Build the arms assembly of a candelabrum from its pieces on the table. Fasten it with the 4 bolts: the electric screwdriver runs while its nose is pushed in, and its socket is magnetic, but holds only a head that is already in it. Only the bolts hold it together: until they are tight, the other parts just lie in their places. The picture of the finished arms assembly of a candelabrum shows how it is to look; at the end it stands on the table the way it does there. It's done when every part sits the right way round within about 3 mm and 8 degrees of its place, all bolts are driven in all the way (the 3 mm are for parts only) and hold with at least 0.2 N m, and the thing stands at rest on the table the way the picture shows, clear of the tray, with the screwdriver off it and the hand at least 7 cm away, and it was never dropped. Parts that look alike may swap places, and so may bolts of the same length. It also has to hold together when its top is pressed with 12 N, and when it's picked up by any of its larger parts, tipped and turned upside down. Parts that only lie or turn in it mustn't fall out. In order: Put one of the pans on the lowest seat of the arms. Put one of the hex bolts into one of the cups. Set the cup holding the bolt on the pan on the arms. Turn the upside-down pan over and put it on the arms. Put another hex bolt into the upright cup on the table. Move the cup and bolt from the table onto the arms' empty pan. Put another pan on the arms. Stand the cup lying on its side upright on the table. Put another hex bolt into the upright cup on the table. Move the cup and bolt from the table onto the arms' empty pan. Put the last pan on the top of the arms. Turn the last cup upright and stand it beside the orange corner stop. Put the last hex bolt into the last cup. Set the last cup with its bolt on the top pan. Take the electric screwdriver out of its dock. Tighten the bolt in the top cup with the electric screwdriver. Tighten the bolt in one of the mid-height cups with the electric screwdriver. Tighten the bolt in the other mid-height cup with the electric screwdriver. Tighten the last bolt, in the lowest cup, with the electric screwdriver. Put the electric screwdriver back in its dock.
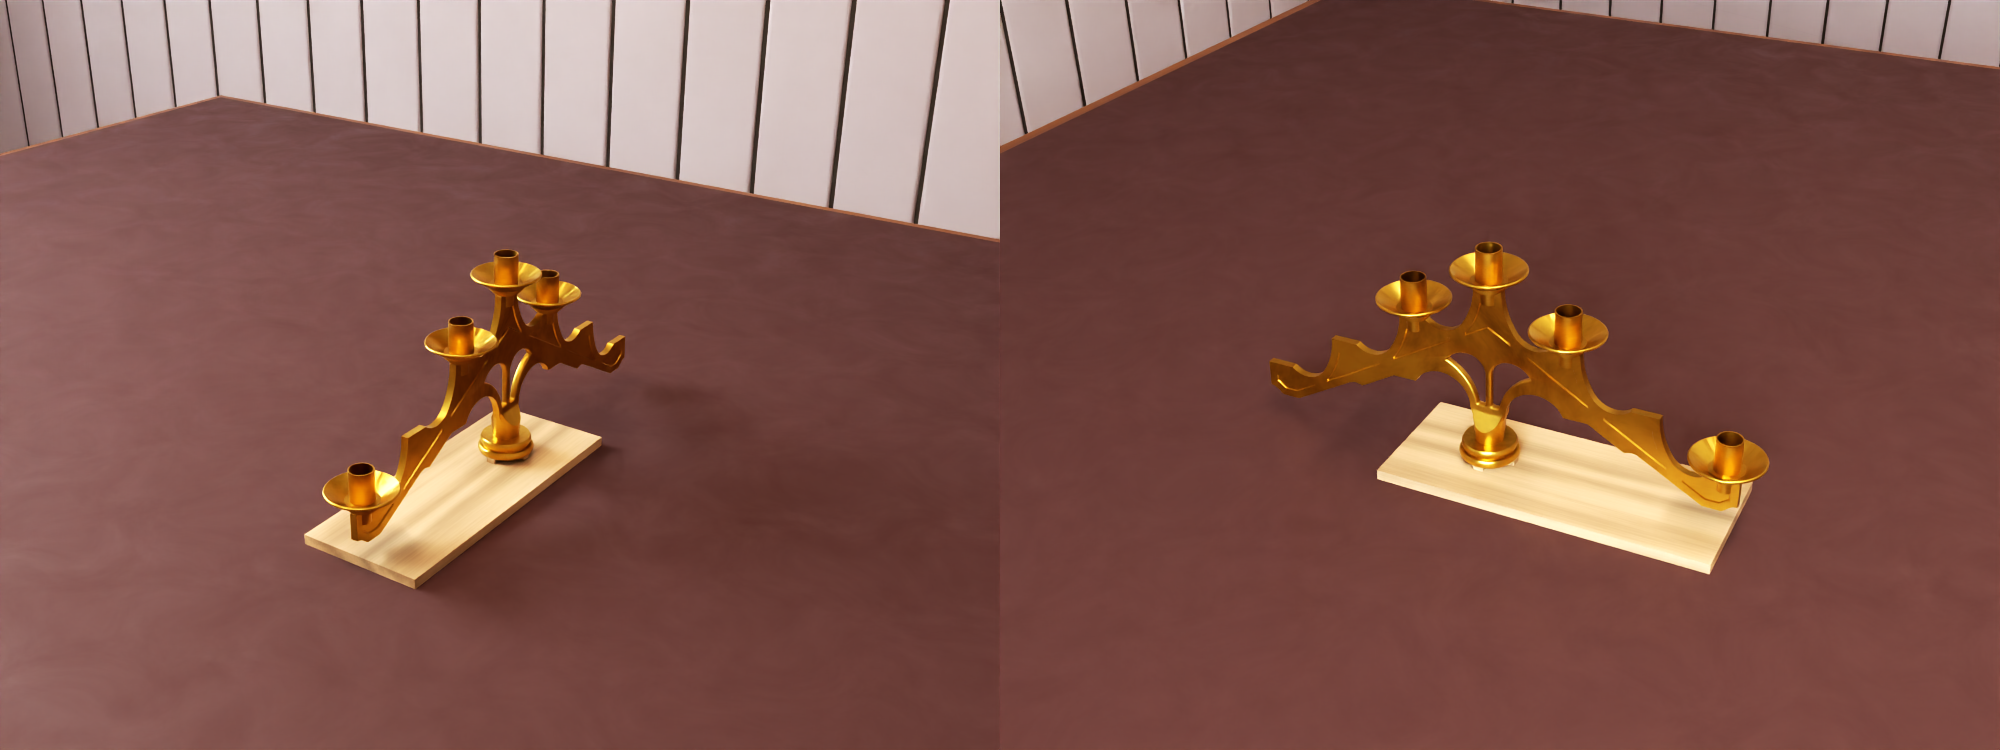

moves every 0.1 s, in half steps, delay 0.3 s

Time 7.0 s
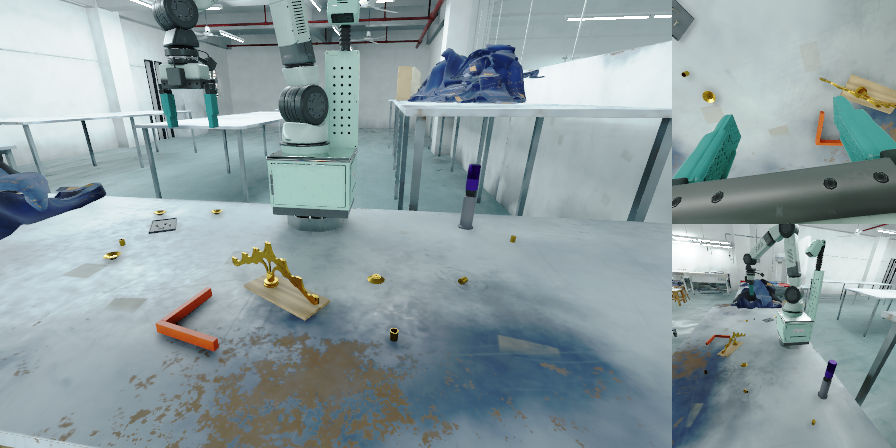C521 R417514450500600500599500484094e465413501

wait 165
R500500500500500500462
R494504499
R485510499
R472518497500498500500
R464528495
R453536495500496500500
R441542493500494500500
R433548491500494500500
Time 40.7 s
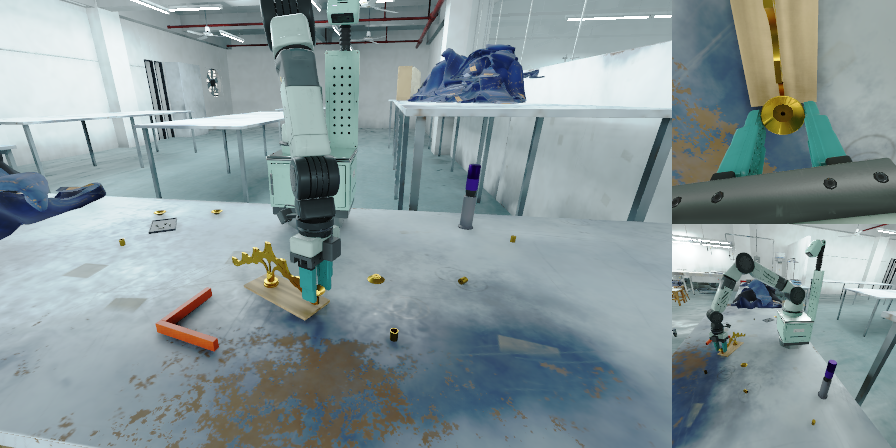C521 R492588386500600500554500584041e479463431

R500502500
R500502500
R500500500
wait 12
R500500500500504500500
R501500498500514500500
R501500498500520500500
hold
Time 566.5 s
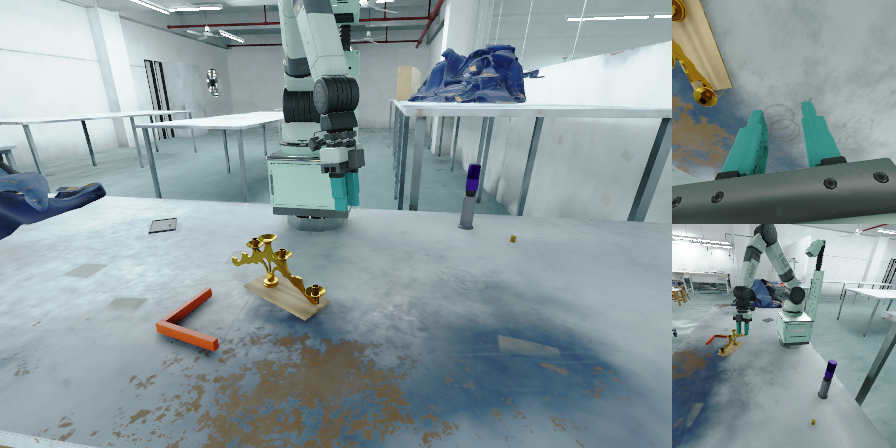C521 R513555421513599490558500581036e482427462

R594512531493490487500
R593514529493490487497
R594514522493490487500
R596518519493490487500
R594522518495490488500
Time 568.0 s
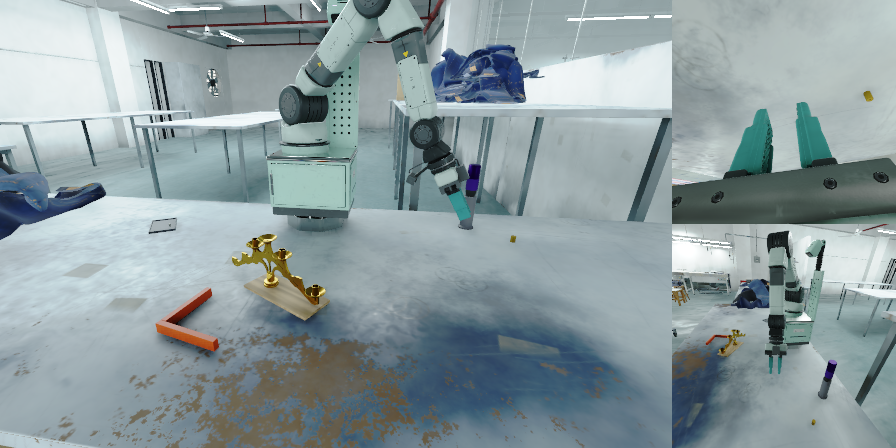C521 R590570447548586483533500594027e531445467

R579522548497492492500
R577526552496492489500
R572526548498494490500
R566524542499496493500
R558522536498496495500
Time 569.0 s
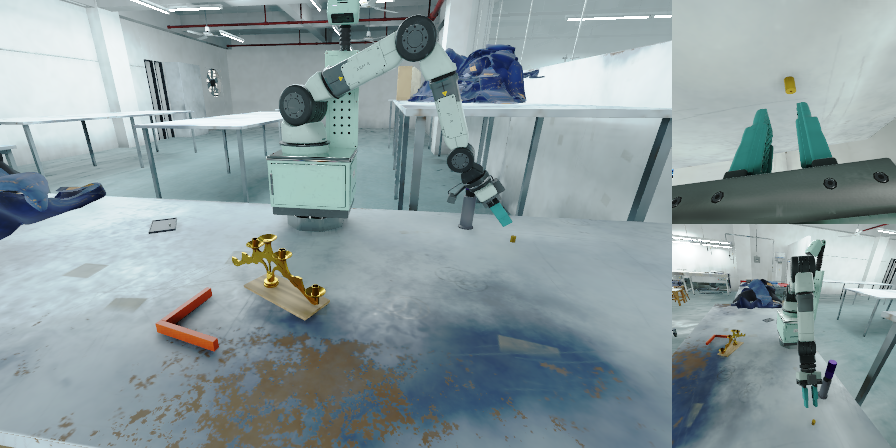C521 R628583469562577486523500597027e555465482

R500510500
R500508500
R500506500
hold
hold
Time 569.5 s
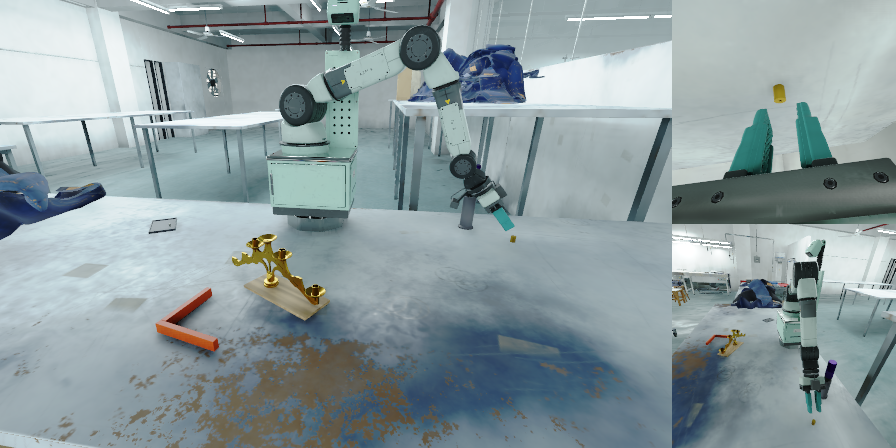C521 R630587471563577486522500598027e557469483

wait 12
R504506497
R509512496
R514518494
R518524491
R515524492
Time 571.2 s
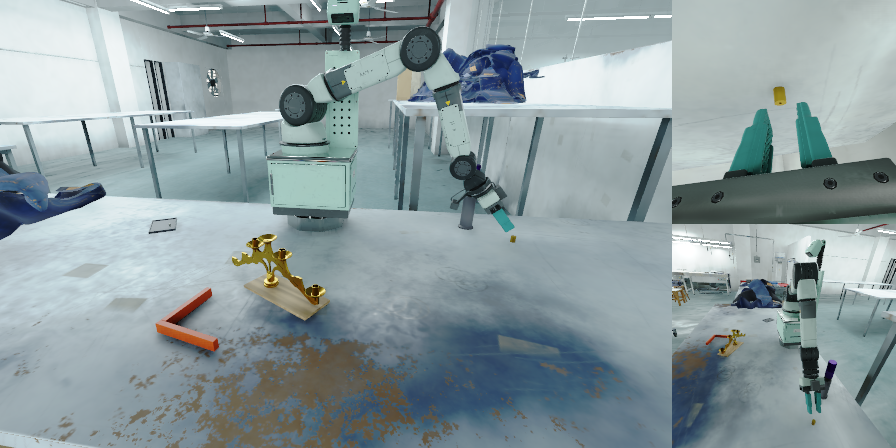C521 R630588470563577486522500598027e558471482

R511520496
R505516498
R503510499
R500508500
R500506500
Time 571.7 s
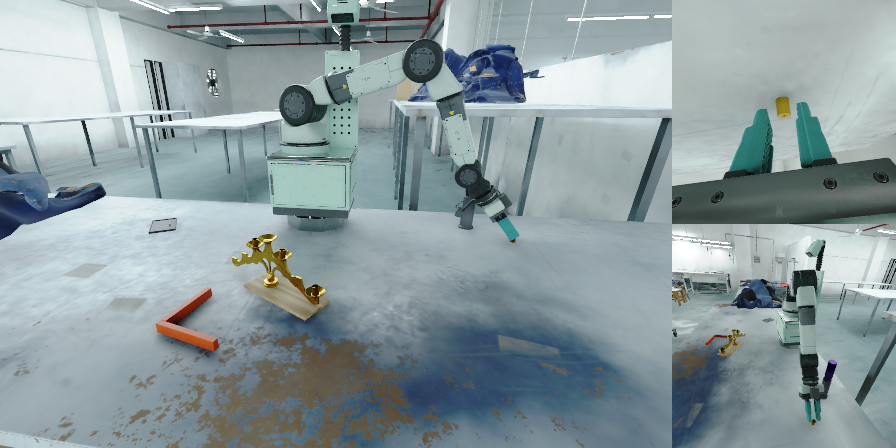C521 R634594469563577486522500598027e560477482

hold
R500500500500500500497
R500500500500500500496
R500500500500500500508
R500500500500500500497
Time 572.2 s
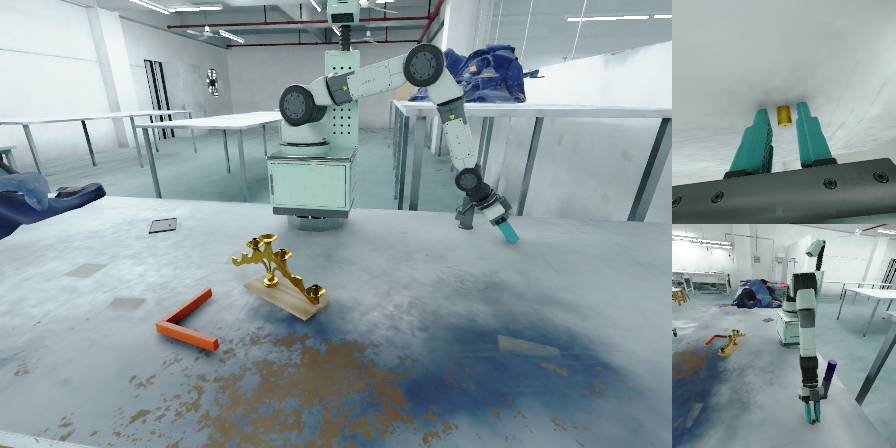C521 R634596469563577486522500598027e560478481

hold
hold
R500500500500500500497
hold
R500500500500500500497
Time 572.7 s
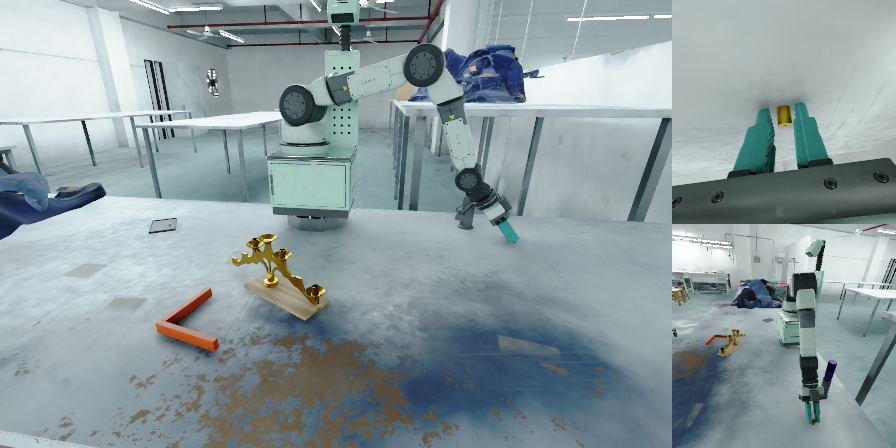C521 R634596469563577486522500598020e560478481

hold
R500500500500500500497
hold
hold
R500500500500500500496
R500500500500500500508
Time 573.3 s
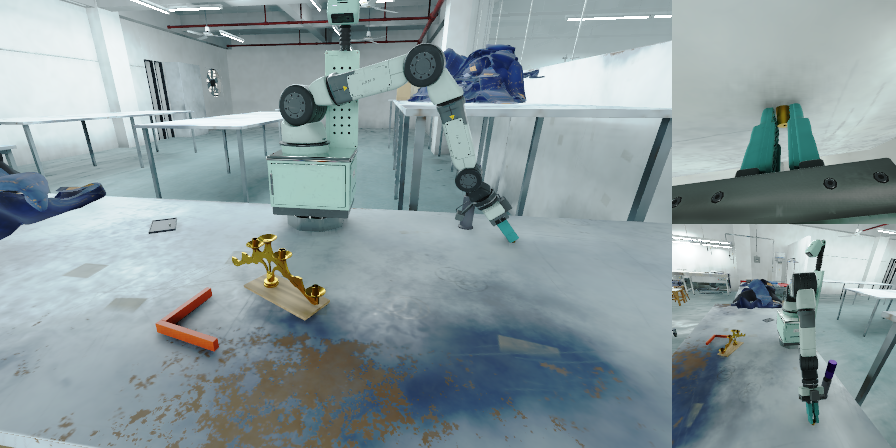C521 R634596469563577486522500598014e560478481

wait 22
R500496500
R500484500
R495474497
R479472489502502505500
R462474478502502510500
R450474470503502513500
R439472465505504516500
R425466458505506521500
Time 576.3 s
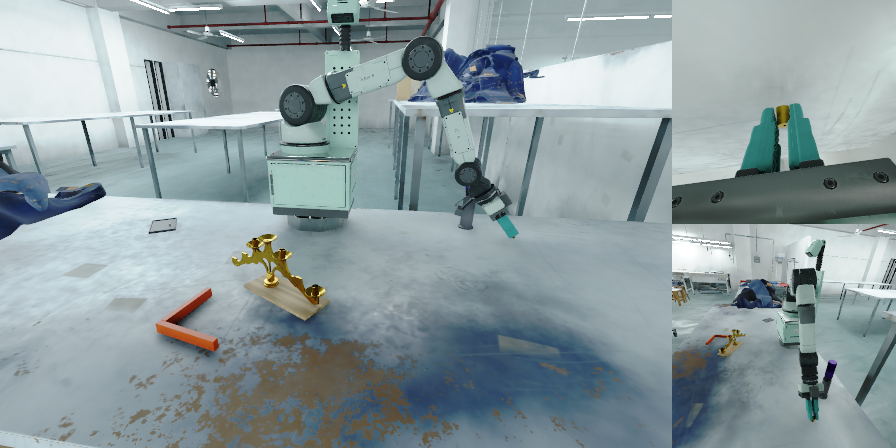C521 R631590467561578486523500597014e557471480

R414466457505506525500
R412474456508506529500
R412482456510508530500
R410484452511510532500
R408488452512510535500
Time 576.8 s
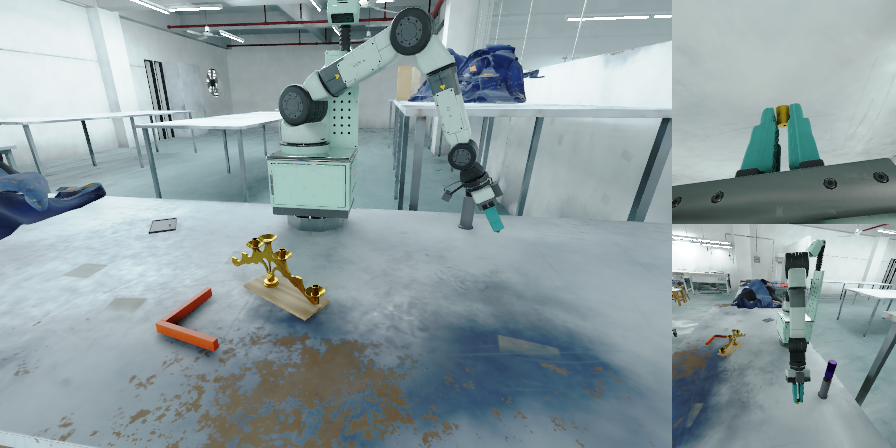C521 R611582457545589487527500596014e546457474

R412490453512508535500
R412492452512508535500
R412494452513510536500
R412498453514510534500
R412502453514508534500
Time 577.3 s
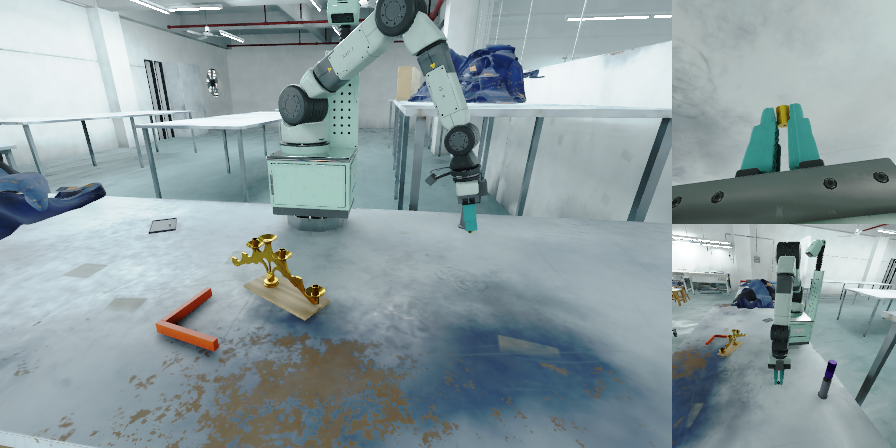C521 R587578444515599495535500594014e539451469

R413506454514508534500
R412510453514510534500e502536470
R411514451515510532500
R413518454516508530500
R410522452516508530500
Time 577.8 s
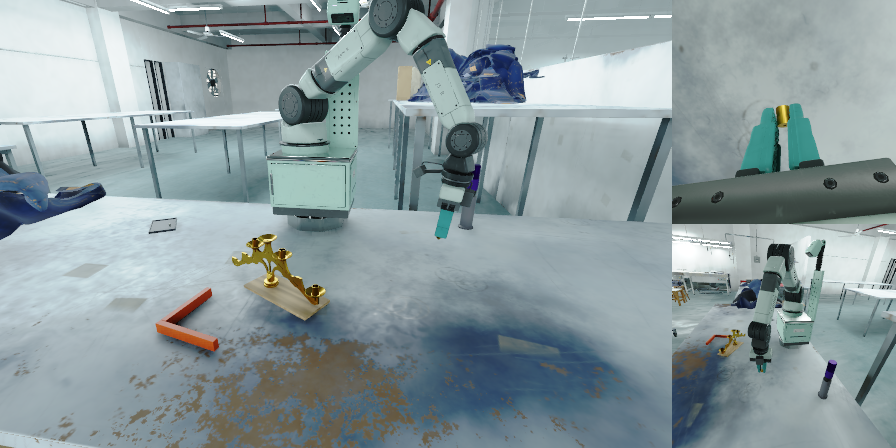C521 R562578431483598508543500590014e537457461

R407526453515506528500
R411526455512506524500
R418526459512506521500
R427526463511506519500
R436524468508504515500
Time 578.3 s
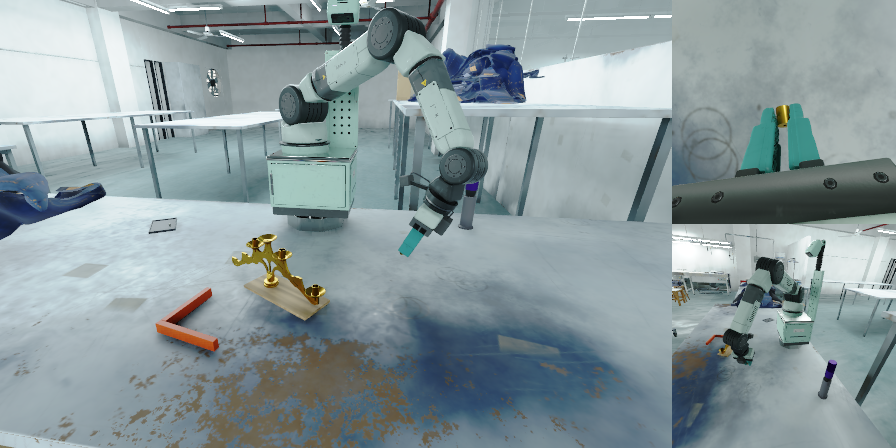C521 R537584418458587525550499587014e534472448

R446522473506502510500
R457520478504502506500
R471518487502502505500
R487516496
R496516500
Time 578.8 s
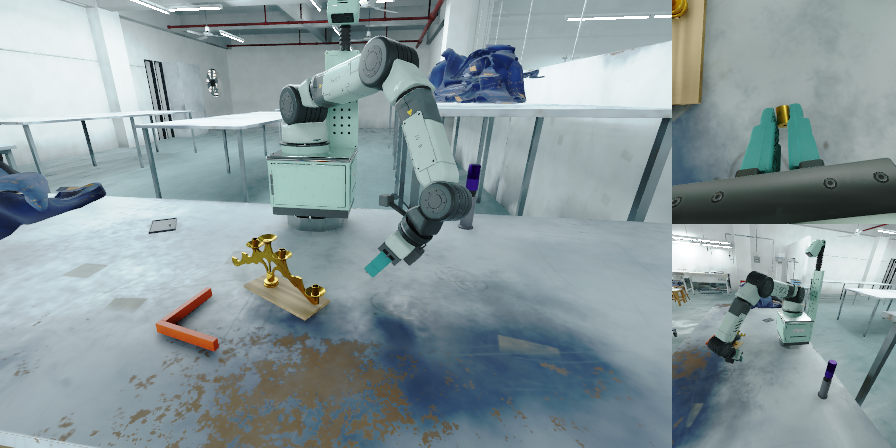C521 R519590409448578534554499584014e529485440

R498512499
R498508499
hold
hold
hold
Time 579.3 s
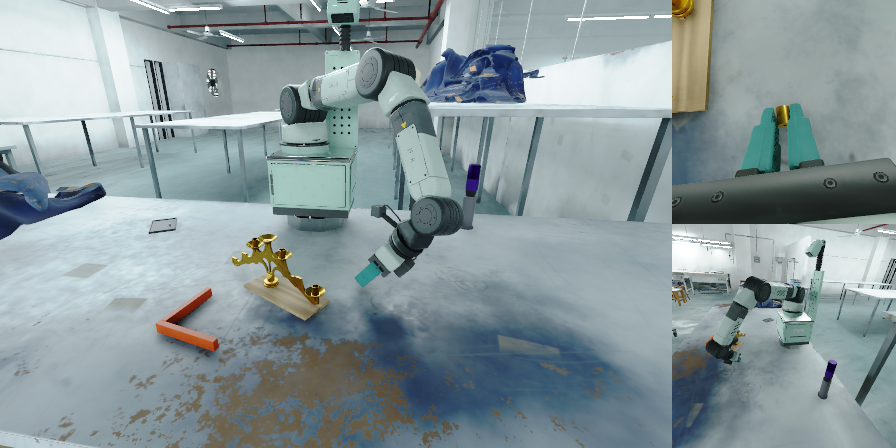C521 R516594408446577534554500584014e528488439

hold
R500500500502500501500
hold
hold
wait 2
R502502501
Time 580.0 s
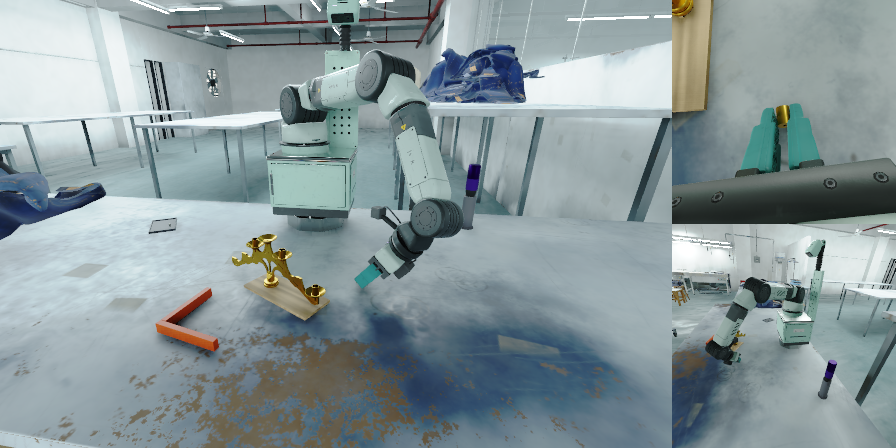C521 R516594408446577535554500584014e528489439

hold
R500502500
R500502500
R500504500
hold
R500502500
R500502500
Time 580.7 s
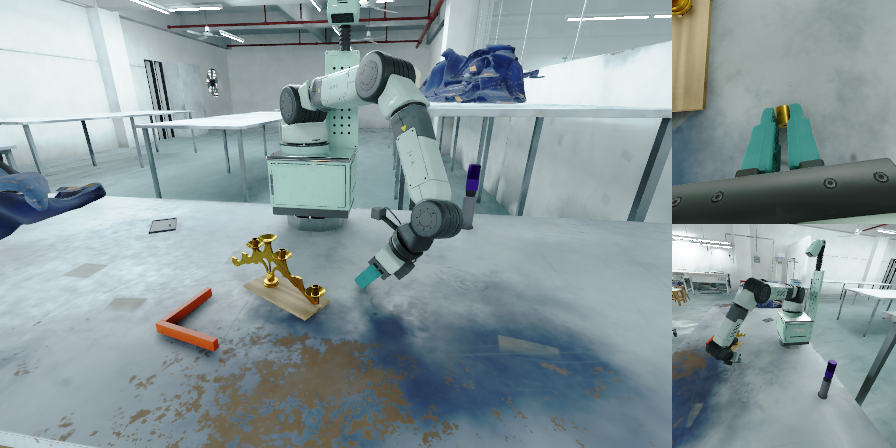C521 R516595408446577535554500584014e528489439

hold
R500502500
hold
R500502500
R500502500
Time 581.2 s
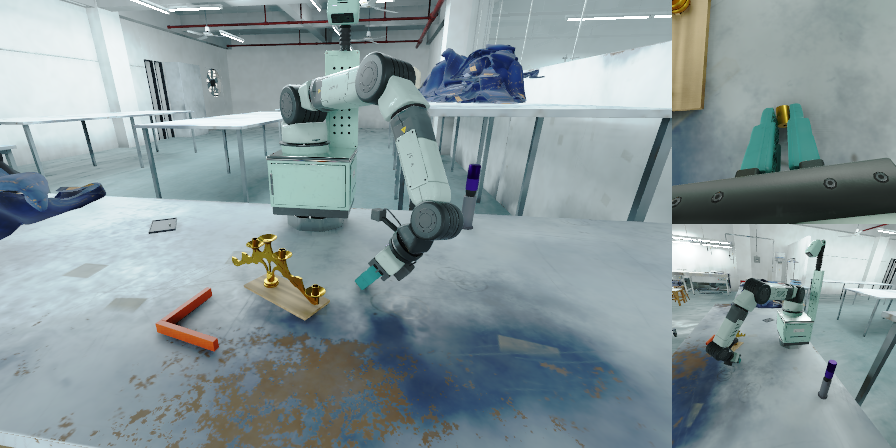C521 R516595408446577535554500584014e528490439

R500504500
hold
R500500500
hold
hold
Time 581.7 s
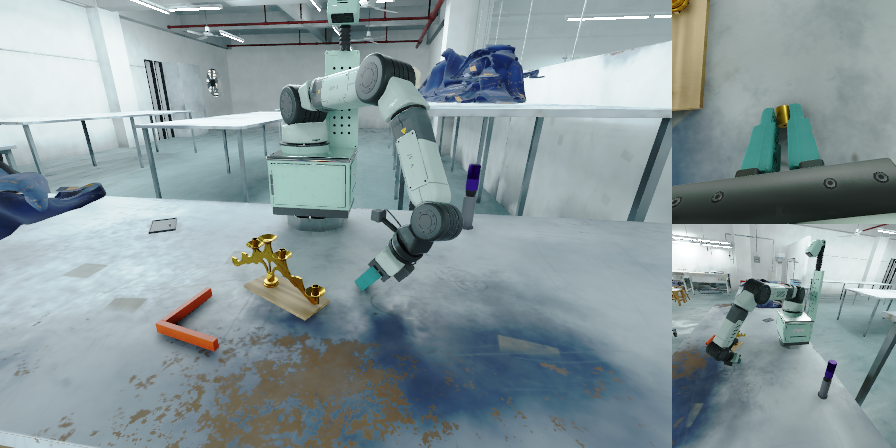C521 R516596408446577535554500584014e528490438

hold
hold
hold
hold
hold
hold
R500500500500500500514
R500500500500500500512
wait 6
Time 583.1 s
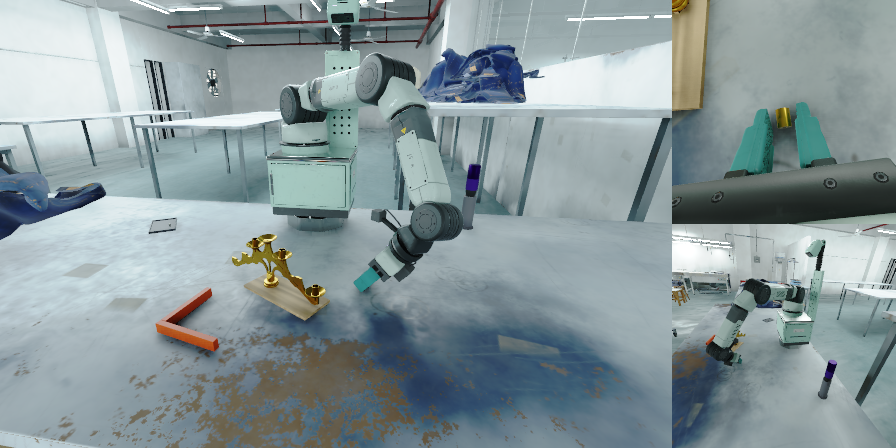C521 R516596408446577535554500584026e528490438

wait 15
R503490499
R506480496
R509476496497500496500
R507476495496500491500
R504482496491500487500
R504484497488500480500
R503486499486500475500
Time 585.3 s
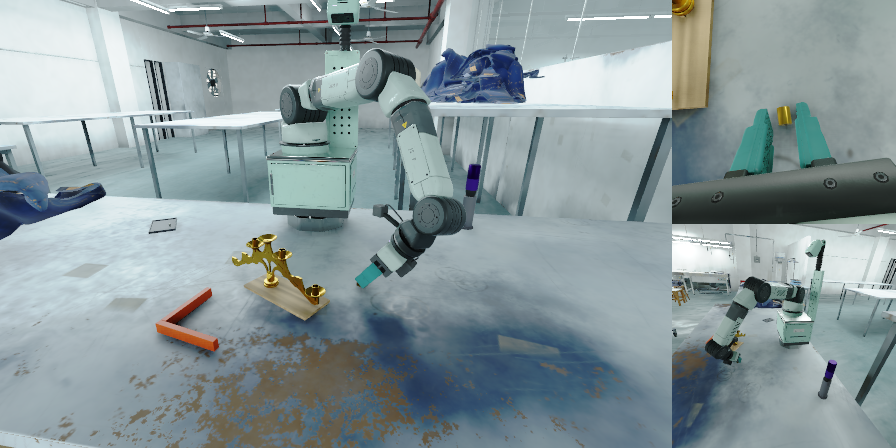C521 R518592407448578534554500584026e528485439

R501486498482502473500
R500488500481502470500
R497488501479500470500
R496488503479500470500
R496490504482500469500
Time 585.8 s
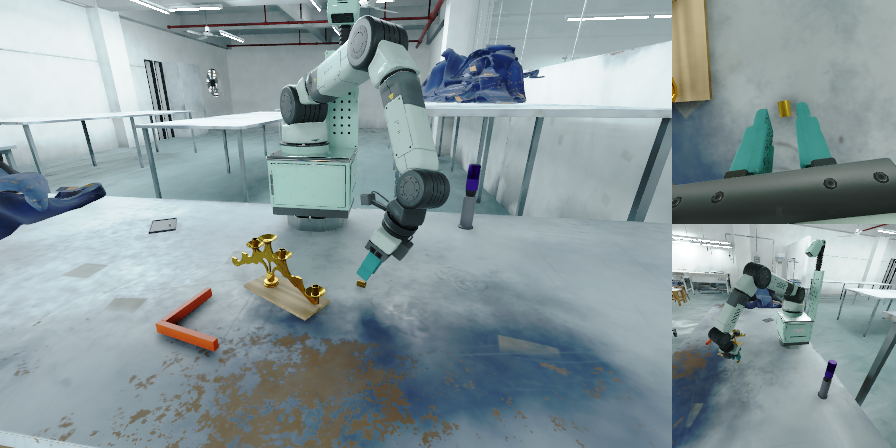C521 R518588407466591522555500584026e521468441

R493492505482500469500
R493492505479500470500
R493494505479500470500
R493494505481500470500
R493494505481502470500
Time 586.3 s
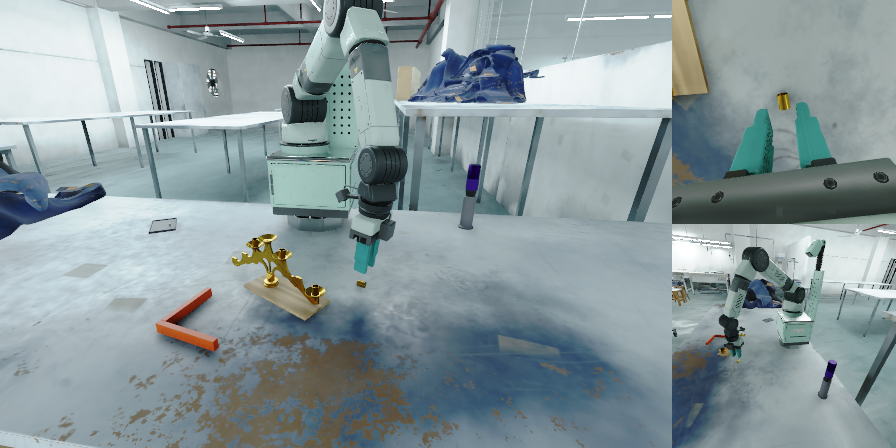C521 R517585408495600504554499584026e505454441

R493494505481500470500
R491496504480500468500
R491498504480500468500
R490498506481500470500
R493500505484500474500
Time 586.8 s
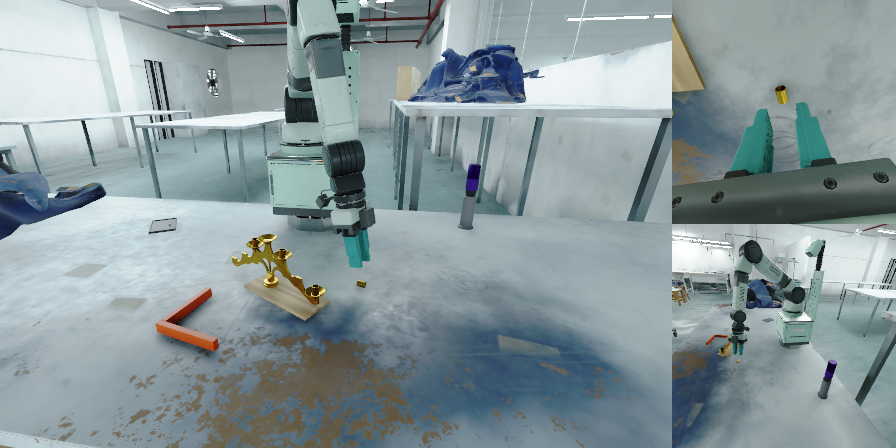C521 R515584409522596486554500584026e479451438

R494502504485500477500
R496506503488500480500
R496508503490500484500
R499508502493500487500
R500510500496500491500
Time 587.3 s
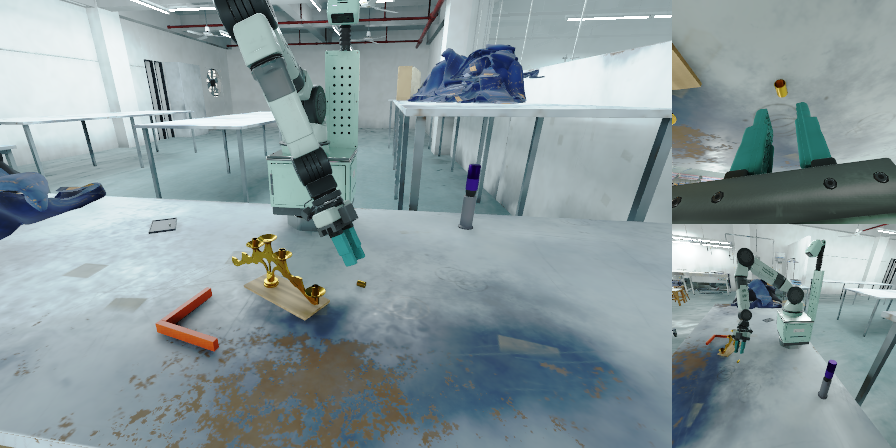C521 R513584410545584471554500584026e452461436

R500512500
R500510500
R498508499
hold
hold
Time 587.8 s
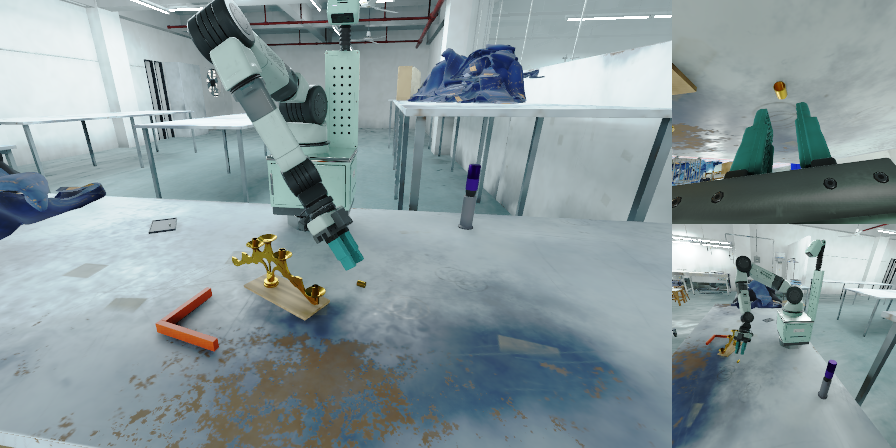C521 R513586411552579467554499584026e445468436

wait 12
R502502501
R505506498
R510514494
R514520489
R517526488500498500500
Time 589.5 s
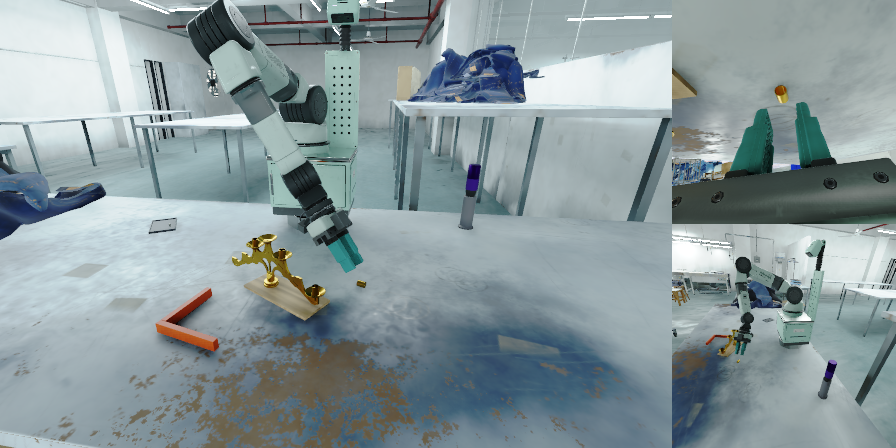C521 R513587411552579467554499584026e445469435

R512524490
R506520496
R503516499
R500510500
R500508500
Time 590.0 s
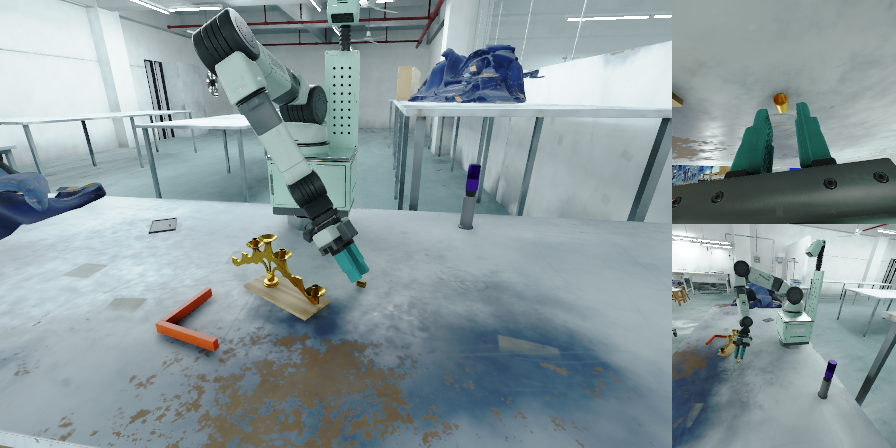C521 R516593408552579467554499584026e448475432

hold
R500502500
R500500500500500500497
R500500500500500500496
hold
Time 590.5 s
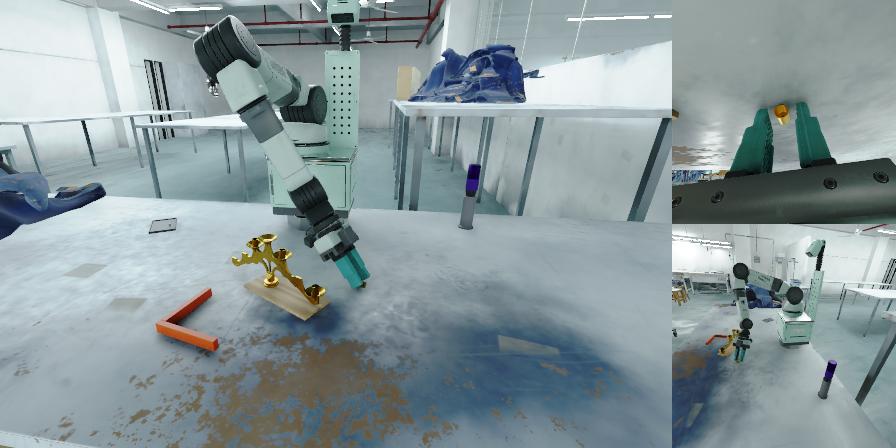C521 R517596408552579467554499584026e449477431

R500500500500500500497
hold
R500500500500500500497
hold
R500500500500500500497
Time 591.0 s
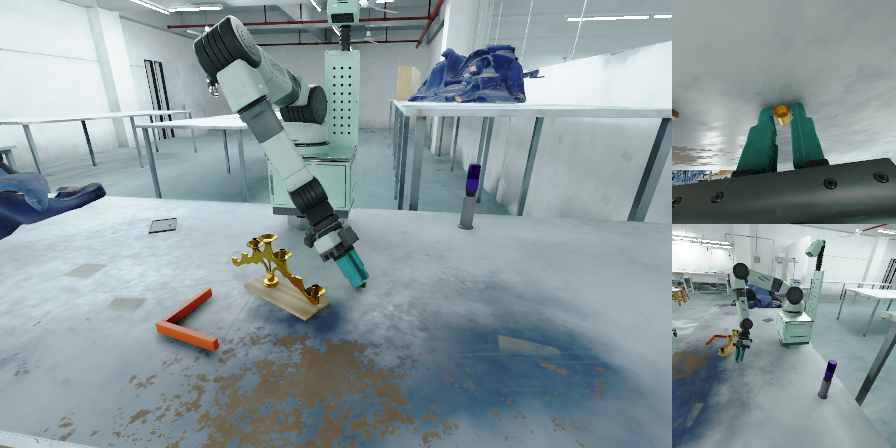C521 R517596408552579467554499584019e449477431

hold
R500500500500500500497
hold
hold
R500500500500500500496
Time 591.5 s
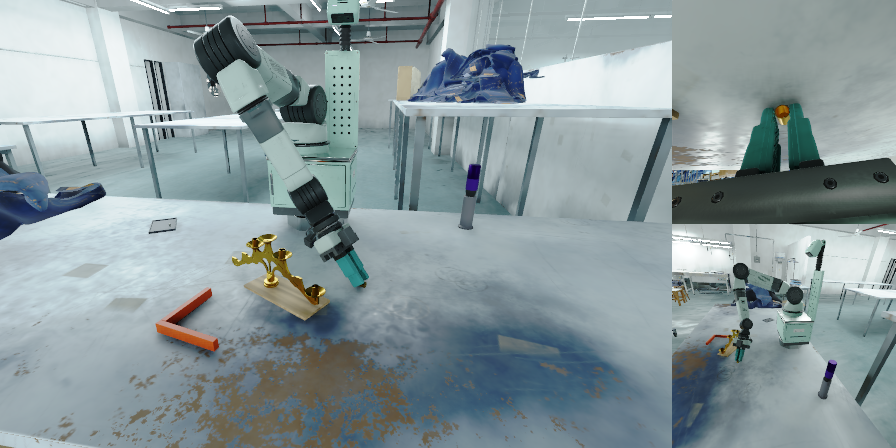C521 R517596408552579467554499584014e449477431

R500500500500500500508
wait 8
Re541480494
hold
hold
hold
hold
hold
hold
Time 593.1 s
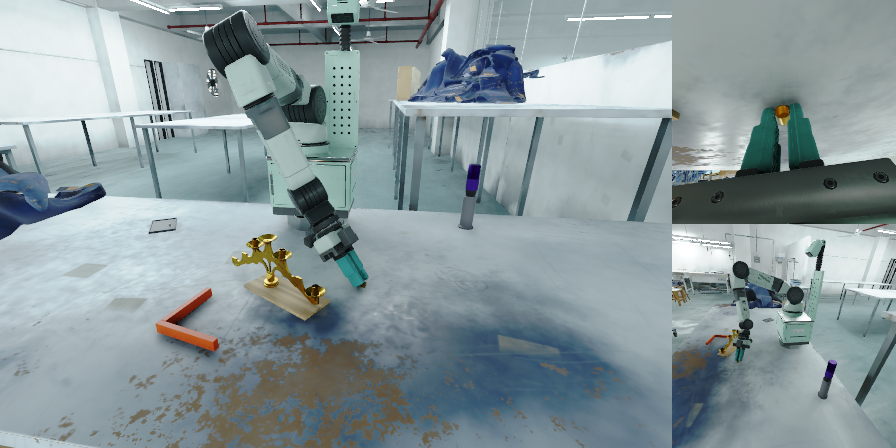C521 R517596408552579467554500584014e454474430

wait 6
R501498498
R501490498
R499480497499500502500
R489470495501500503500
R480464490504500504500
R469460487507500508500
R458454481508500511500
R450442475508500515500
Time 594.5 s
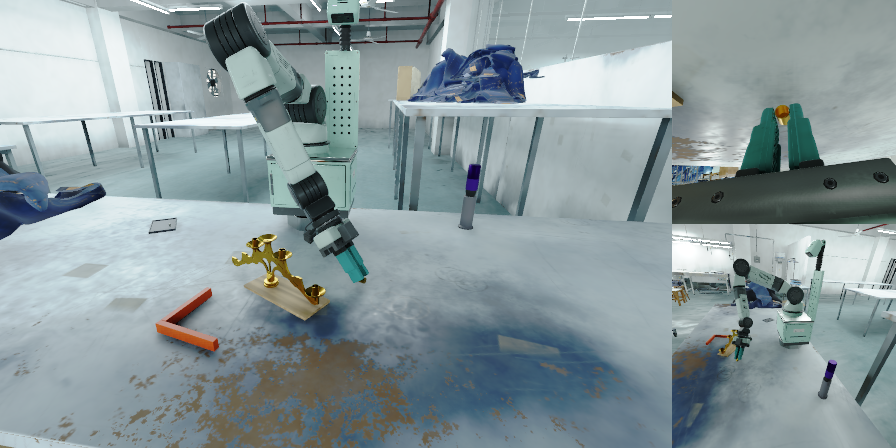C521 R515591407551580468554500584014e453468433

R441432470511500519500
R437432470514500521500
R434438471516500521500
R427446472515500523500
R420456476516500526500
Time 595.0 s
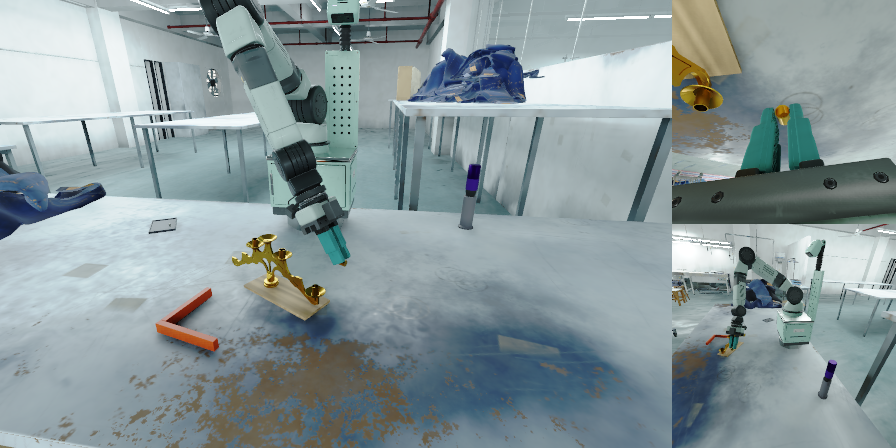C521 R502575401539589475554500584014e449451444

R414472479519500530500
R405482479519500530500
R403490483519500530500
R403494489520500532500
R403498496520500532500
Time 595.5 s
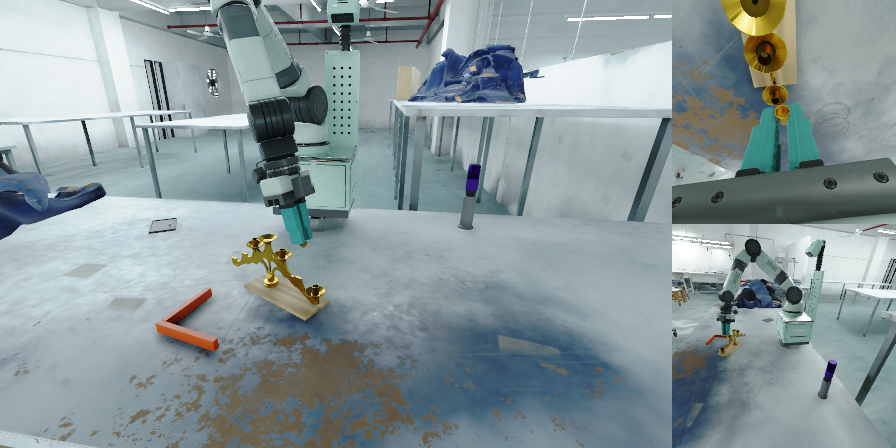C521 R480563394516598490554499584014e449444450

R406502504518500531500
R403508510518500531500
R404514512519500530500
R406532513519500530500
R409550517517498529500
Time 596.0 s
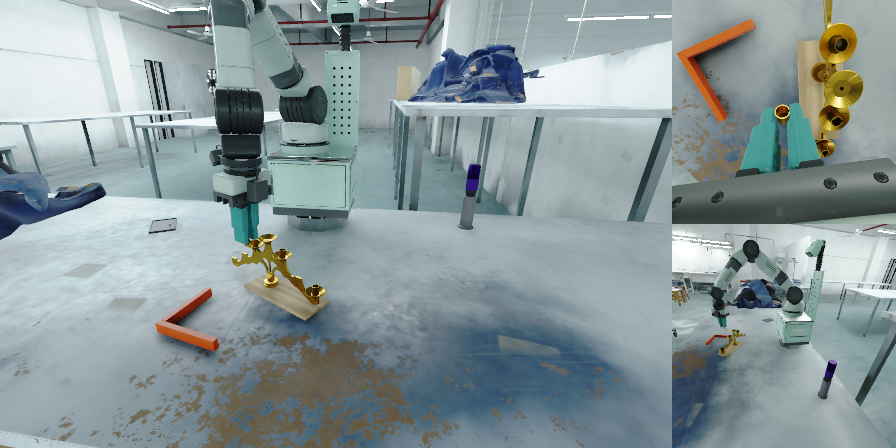C521 R453562393488599508554500584014e452447446

R420560520516498526500
R428562524514500525500
R440564521513500522500
R449560517511500519500
R457554514508500515500
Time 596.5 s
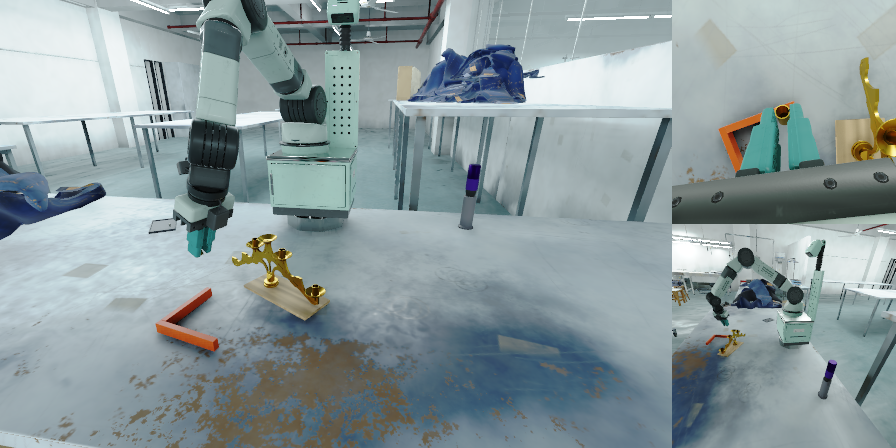C521 R429573398463590524554499584014e453461436

R465544512506500510500
R473536509505498507500
R479532510504498506500
R490524506
R496518503
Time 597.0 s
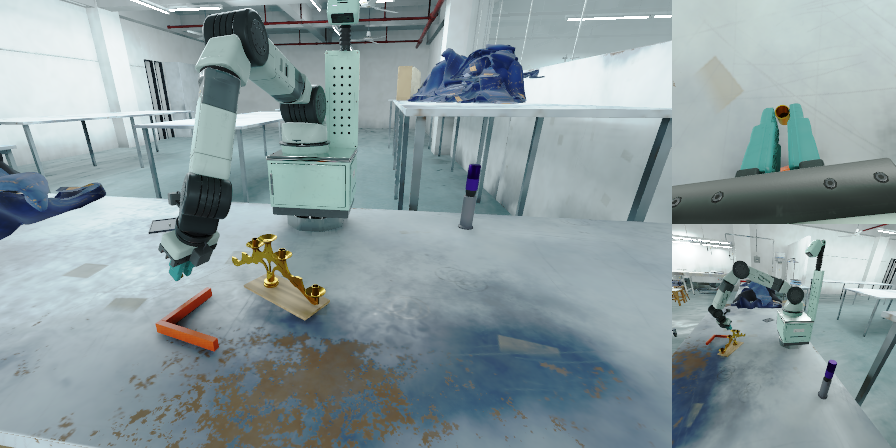C521 R416588402451581532554499584014e453475430

R500514500
R501510498
hold
hold
hold
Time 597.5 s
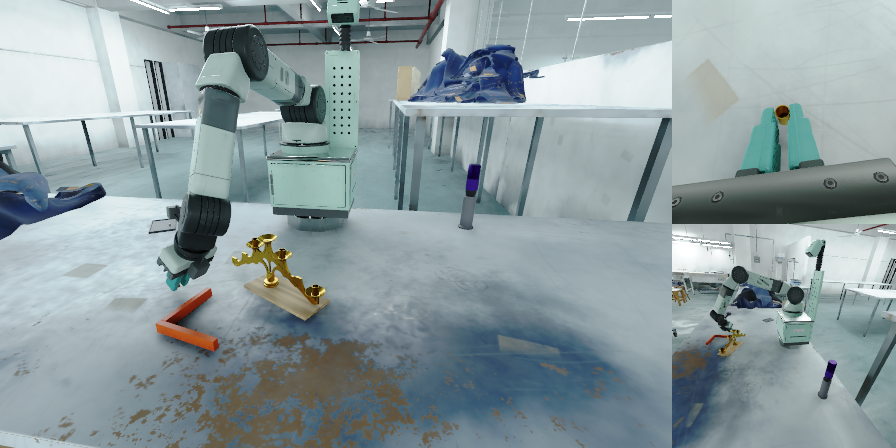C521 R414593403449580532554500584014e453479429

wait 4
R500502500
R500504500
R501504498
R501504498
R502504501
hold
